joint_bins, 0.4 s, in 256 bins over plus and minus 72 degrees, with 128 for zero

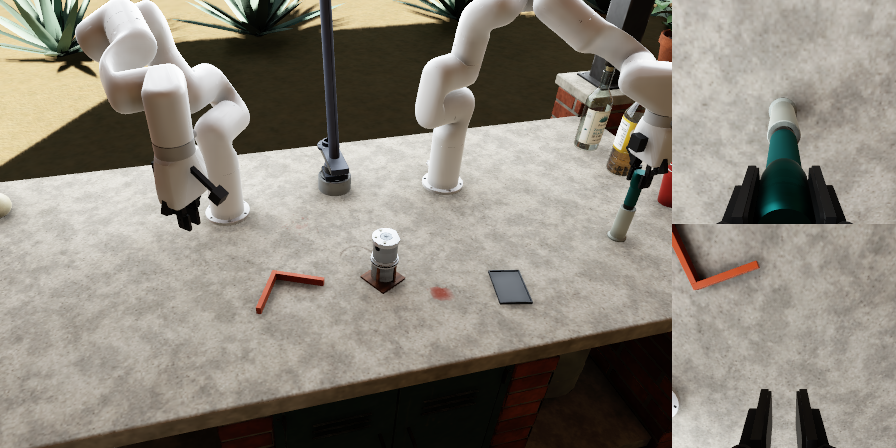R joints 56 -37 -54 127 -30 78 -32, 431 -411 270, 0 0 -100, 72 -69 0, 17. L joints -19 9 -28 113 5 58 42, 415 692 197, 2 2 -100, 100 2 2, 34. Camera 1367 -335 930, -77 19 -61, 24 97 0

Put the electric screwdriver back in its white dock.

128 128 128 128 128 128 128 49 128 128 128 128 128 128 128 160
